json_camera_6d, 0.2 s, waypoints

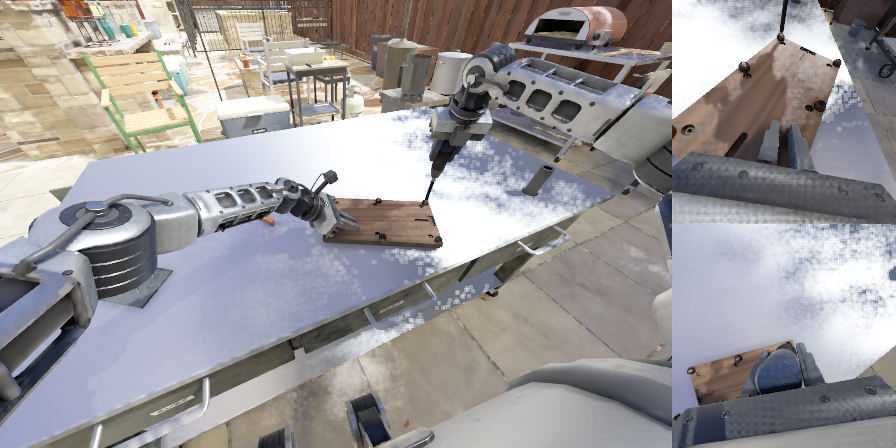R 272 -176 577, 4 44 90, 99 8 -8, 34. L 45 0 601, 76 29 58, 26 68 -68, 14. Base. Head -18 45. Camera 467, 0 -71 -71
{"right": {"position": [0.272, -0.176, 0.577], "rotation": [0.109, -0.892, 0.438, 0.993, 0.082, -0.080], "gripper": 0.034}, "left": {"position": [0.045, 0.000, 0.601], "rotation": [0.595, -0.670, -0.444, 0.260, 0.683, -0.682], "gripper": 0.014}, "base": [0.000, 0.000, 0.000], "head": [-0.306, 0.784]}

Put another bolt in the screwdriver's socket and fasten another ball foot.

{"right": {"position": [0.272, -0.174, 0.576], "rotation": [0.110, -0.892, 0.438, 0.993, 0.084, -0.078], "gripper": 0.024}, "left": {"position": [0.045, 0.000, 0.601], "rotation": [0.595, -0.669, -0.444, 0.260, 0.683, -0.682], "gripper": 0.014}, "base": [0.000, 0.000, 0.000], "head": [-0.306, 0.784]}
